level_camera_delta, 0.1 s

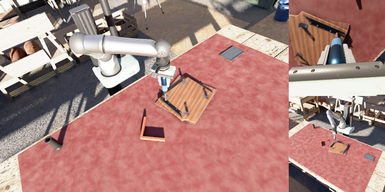R 16 638 587, 1 100 0, -91 1 41, 32. Base. Camera 808, -11 77 62, 99 15 0

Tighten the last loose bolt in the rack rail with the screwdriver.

R500504500500500500469
